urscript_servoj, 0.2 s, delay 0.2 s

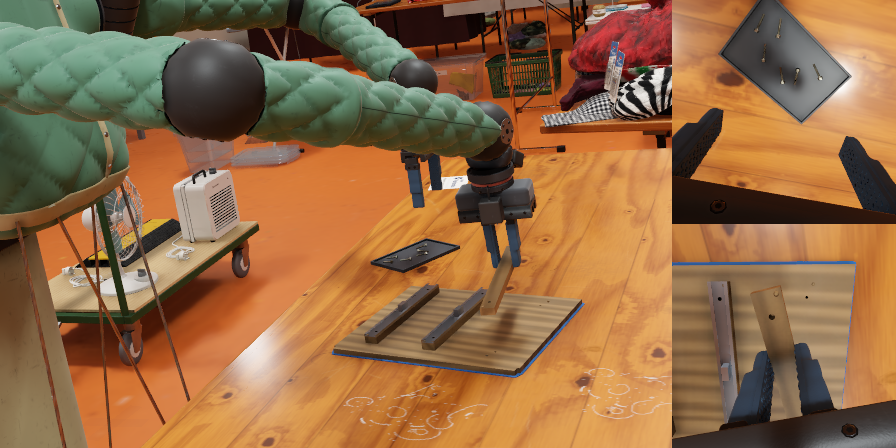R joints 83 11 -107 82 -95 65 -20, 799 149 103, 4 9 -100, 100 4 4, 20. L joints 62 77 -85 120 73 -74 -134, 582 444 127, 0 0 -100, 1 100 0, 100. Torso joints 766. Camera 1190 -1274 635, -41 87 -29, 91 38 -15
servoj([1.4539, 0.1943, -1.8659, 1.4275, -1.6625, 1.1353, -0.3452]) # right
rq_move(209) # right
servoj([1.0843, 1.3370, -1.4750, 2.1014, 1.2761, -1.2963, -2.3469]) # left
rq_move(23) # left
set_torso([0.766])

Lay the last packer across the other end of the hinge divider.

servoj([1.4211, 0.1211, -1.8850, 1.3019, -1.6376, 1.2004, -0.1857]) # right
rq_move(255) # right
servoj([1.0826, 1.3405, -1.4761, 2.1022, 1.2705, -1.2980, -2.3474]) # left
